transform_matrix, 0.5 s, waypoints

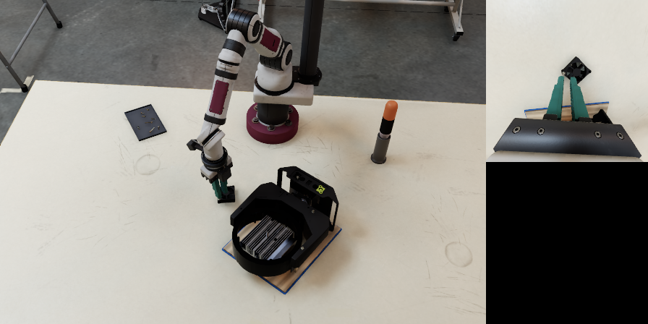R 335 -128 52, -11 6 -99, -75 65 12, 12. Camera 1338 30 1267, -68 -6 -73, -9 100 0
matrix: -0.653 -0.750 -0.106 0.335 -0.757 0.651 0.062 -0.128 0.022 0.120 -0.992 0.052; gripper: 0.012

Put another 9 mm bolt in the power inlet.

matrix: -0.498 -0.867 -0.003 0.338 -0.867 0.498 -0.003 -0.128 0.004 0.001 -1.000 0.050
